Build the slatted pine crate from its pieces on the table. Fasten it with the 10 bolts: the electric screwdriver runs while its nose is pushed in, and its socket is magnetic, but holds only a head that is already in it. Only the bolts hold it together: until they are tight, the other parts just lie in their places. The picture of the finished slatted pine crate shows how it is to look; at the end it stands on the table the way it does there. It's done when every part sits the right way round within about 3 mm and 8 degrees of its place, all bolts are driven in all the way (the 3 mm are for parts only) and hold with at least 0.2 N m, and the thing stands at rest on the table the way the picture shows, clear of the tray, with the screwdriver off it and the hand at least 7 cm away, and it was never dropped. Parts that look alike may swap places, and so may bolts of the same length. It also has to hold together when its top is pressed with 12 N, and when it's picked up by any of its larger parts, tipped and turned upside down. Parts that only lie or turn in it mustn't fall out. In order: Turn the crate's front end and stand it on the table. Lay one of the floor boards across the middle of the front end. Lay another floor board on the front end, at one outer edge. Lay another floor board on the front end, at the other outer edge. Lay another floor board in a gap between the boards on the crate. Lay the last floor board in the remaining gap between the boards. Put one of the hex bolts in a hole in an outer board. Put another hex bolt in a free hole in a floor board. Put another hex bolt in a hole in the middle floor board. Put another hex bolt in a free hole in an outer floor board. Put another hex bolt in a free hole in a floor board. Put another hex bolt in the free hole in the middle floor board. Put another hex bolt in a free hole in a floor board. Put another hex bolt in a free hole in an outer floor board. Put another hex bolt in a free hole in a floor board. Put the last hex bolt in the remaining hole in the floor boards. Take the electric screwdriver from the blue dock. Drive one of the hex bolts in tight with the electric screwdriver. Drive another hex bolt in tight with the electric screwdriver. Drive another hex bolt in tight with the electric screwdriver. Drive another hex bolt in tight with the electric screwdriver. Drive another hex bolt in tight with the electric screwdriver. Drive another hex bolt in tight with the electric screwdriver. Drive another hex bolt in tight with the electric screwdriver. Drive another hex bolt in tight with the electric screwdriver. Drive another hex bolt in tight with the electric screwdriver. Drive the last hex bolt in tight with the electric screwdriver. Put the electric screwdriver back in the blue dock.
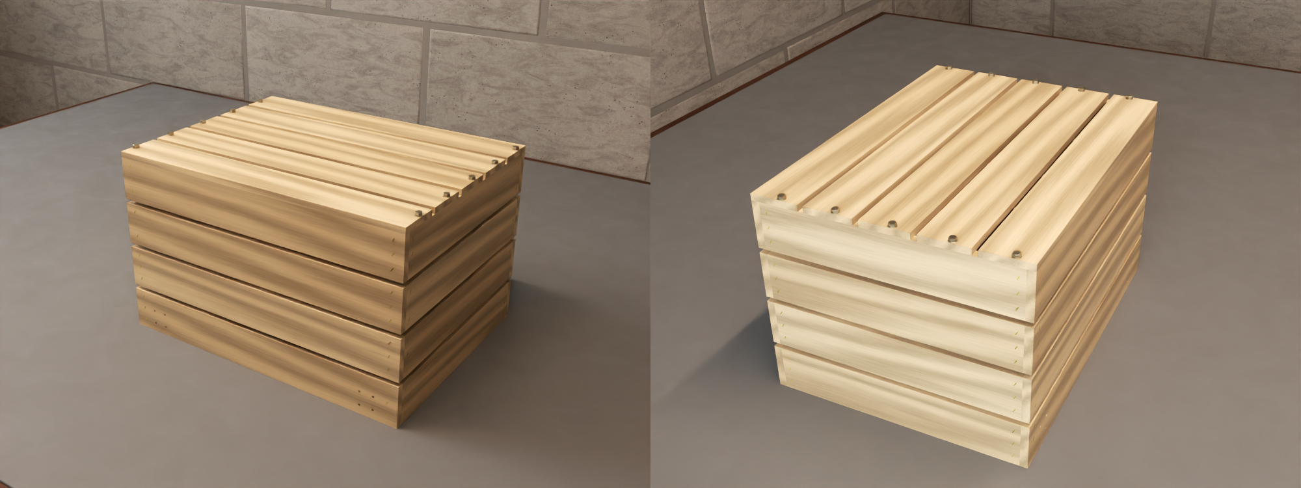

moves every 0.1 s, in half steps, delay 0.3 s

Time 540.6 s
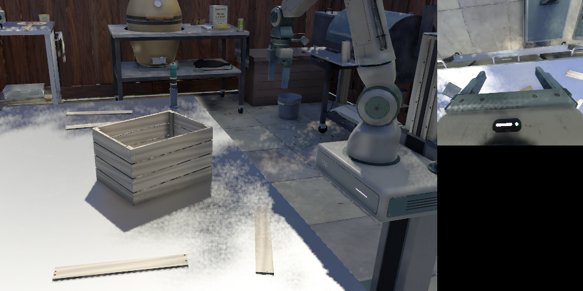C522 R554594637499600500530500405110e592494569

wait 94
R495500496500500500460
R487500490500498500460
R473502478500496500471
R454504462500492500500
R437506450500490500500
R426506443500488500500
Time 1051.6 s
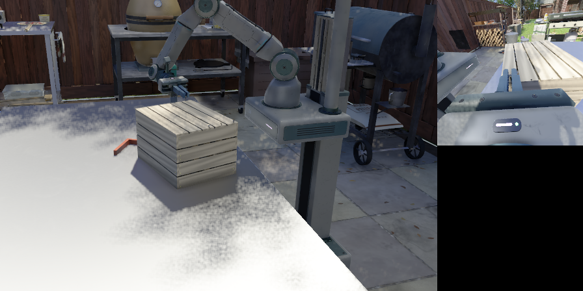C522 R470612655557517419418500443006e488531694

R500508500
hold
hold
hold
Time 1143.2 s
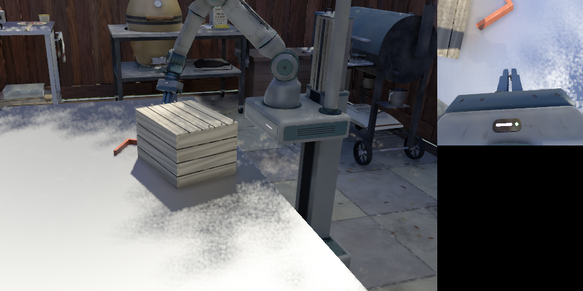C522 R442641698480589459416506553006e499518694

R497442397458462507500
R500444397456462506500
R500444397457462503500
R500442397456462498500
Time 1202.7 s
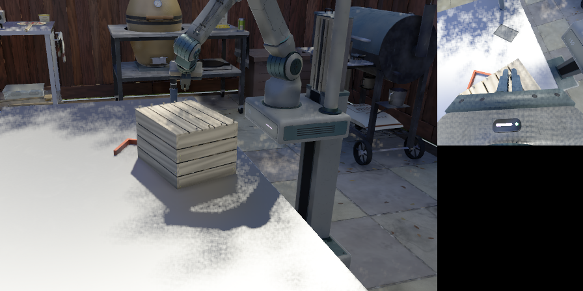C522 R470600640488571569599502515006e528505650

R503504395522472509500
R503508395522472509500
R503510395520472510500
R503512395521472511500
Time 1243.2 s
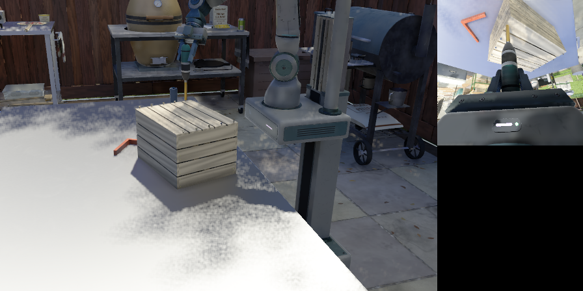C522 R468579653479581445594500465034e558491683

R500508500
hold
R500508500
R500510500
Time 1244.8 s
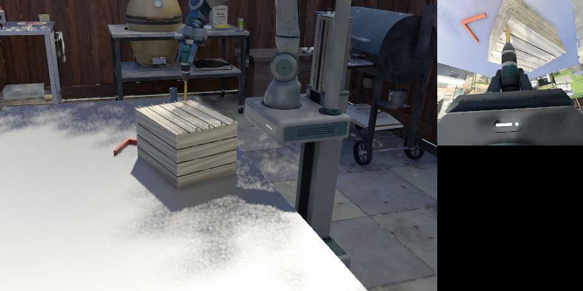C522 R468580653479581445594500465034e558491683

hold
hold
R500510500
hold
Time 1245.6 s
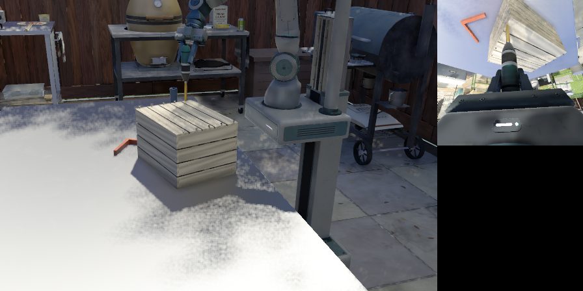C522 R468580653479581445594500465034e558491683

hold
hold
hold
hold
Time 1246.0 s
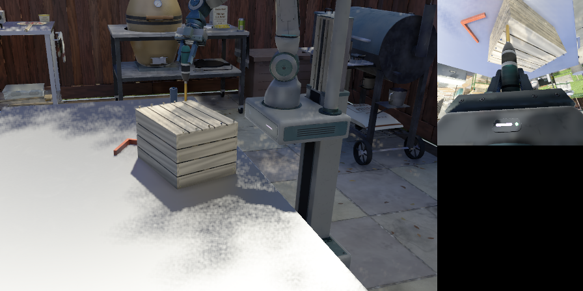C522 R468580653479581445594500465034e558491683

hold
hold
hold
hold
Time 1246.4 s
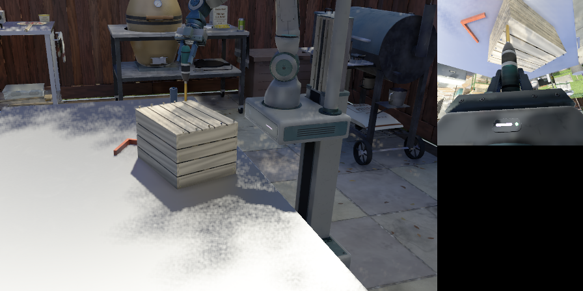C522 R468580653479581445594500465034e558491683

hold
R498504501
R500500503
R498498504
R498496504
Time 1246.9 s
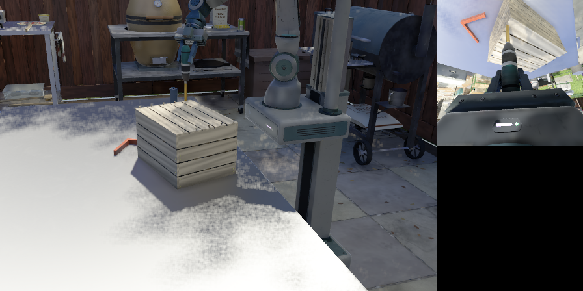C522 R468580653479581445594500465034e558491683

R498496501
R500496503
R501494502
R500492503
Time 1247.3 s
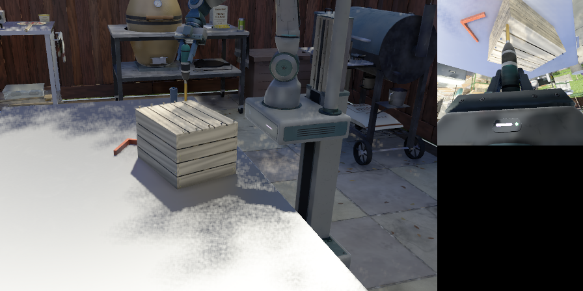C522 R468579653480581444594500465034e558491683

R500490503
R501492502
R503494500
R500494500
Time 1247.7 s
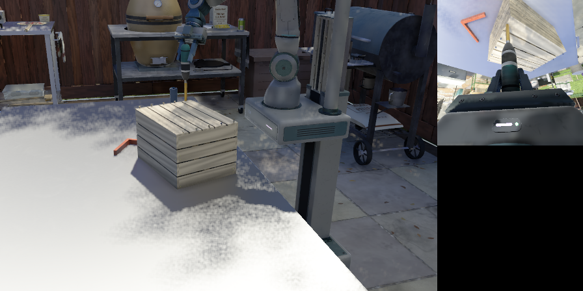C522 R468579653480581445594500465034e558491683

R500492500
R500490500
R500488500
R501486502
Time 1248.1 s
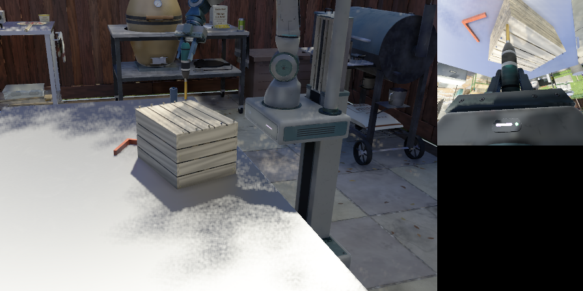C522 R468577653479581445594500465034e559491683

R501484502
R500486500
R500490500
hold
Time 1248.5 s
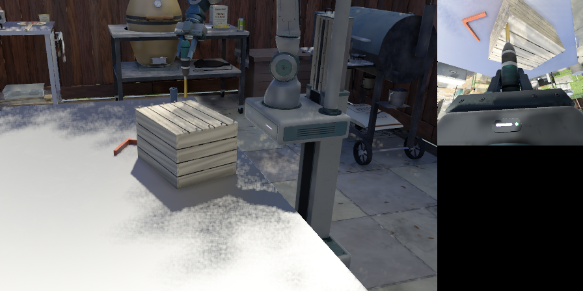C522 R468575653479581445594500465034e560491683

R501496502
hold
hold
hold
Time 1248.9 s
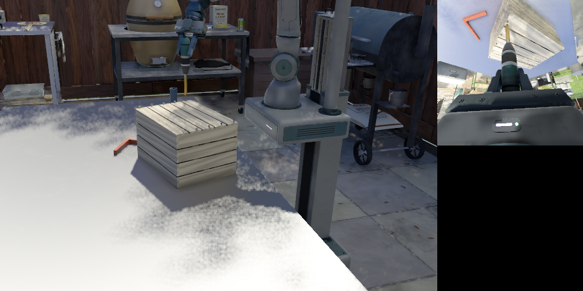C522 R468573653479581445594500465034e561491683

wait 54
R499498498
R491498492
R481500485
R471500475
R464500469503500500500
R467504473
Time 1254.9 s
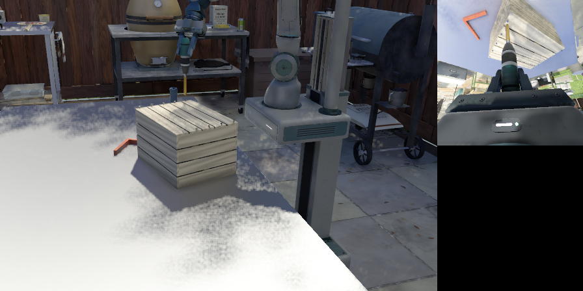C522 R468573653479581445594500465034e560491683

R477506480
R488506491
R496506498
R500506500
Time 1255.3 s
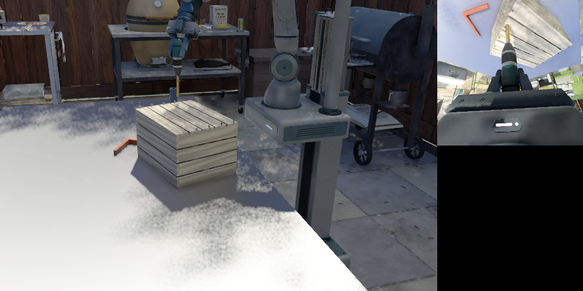C522 R461574647480582446594500465034e553491683

R500504500
hold
hold
hold
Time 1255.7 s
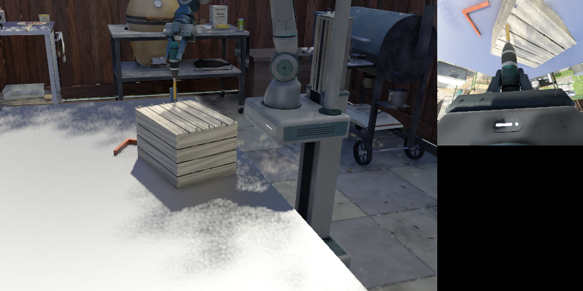C522 R459576646480582446594500465034e551492683

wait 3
R500500500
R502506499
R503510500
R501510502
R501510502
R500510500
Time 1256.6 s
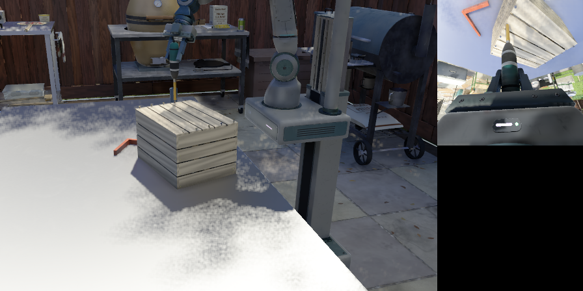C522 R459577645480582446594501465034e550492683

hold
R502508499
R502508499
R502508499
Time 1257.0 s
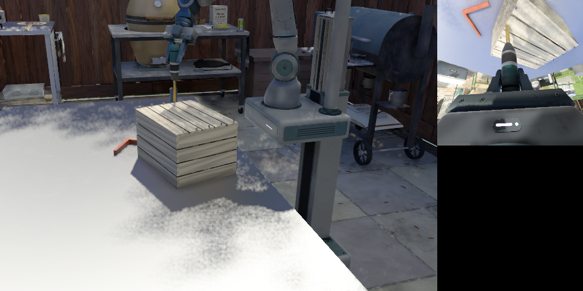C522 R459578646479581446594501465034e550492683

R502508499
hold
R500508500
R502510499
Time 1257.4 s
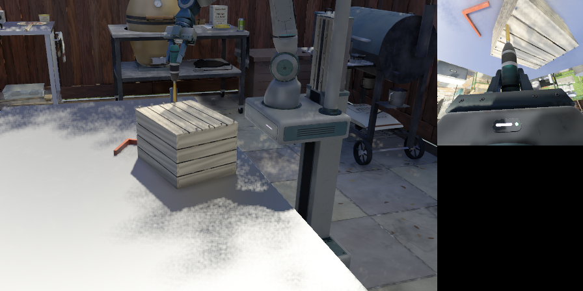C522 R459579645479582446594501465034e550492683

hold
hold
R502508499
R500510500
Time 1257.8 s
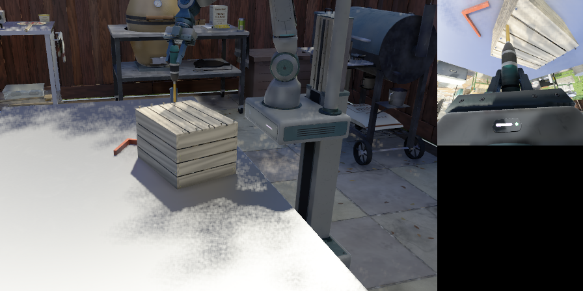C522 R459579645479582446594501465034e550492683

hold
hold
R503510500
hold
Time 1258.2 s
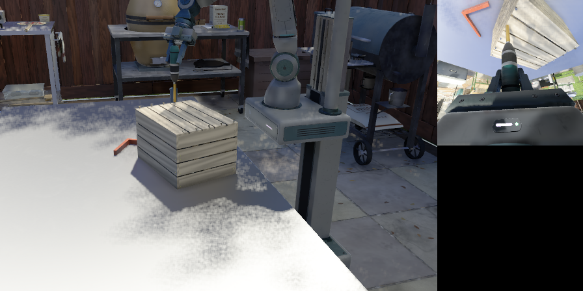C522 R459579645479582446594501465034e549492683

hold
R500510500
hold
R502510499
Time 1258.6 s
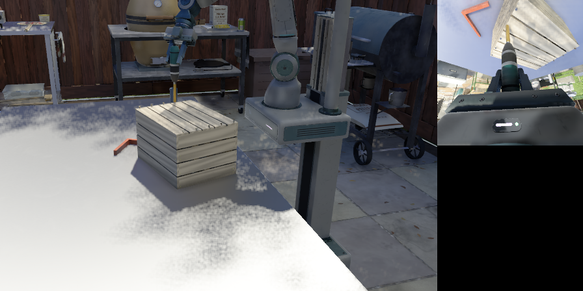C522 R459579646478581446594502465034e550492684

hold
R502510499
hold
hold
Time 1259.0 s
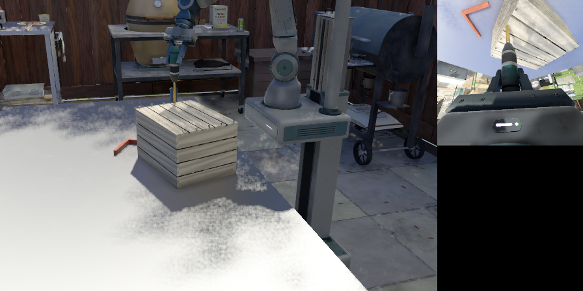C522 R459580646479581446594501465034e549492684

R502512499
hold
hold
R500510500
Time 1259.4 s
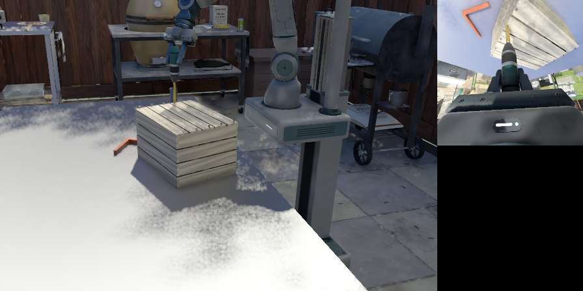C522 R459580646479581446594501465034e549492684

hold
hold
R502510499
hold
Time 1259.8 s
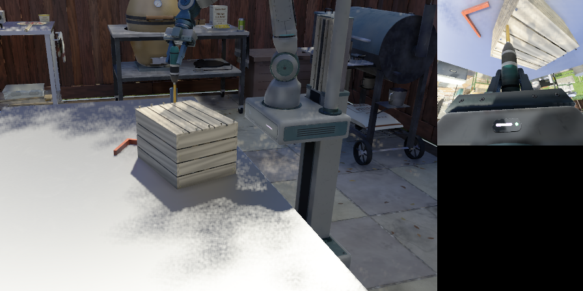C522 R459580646479581446594501465034e549492684

R502512499
hold
hold
hold
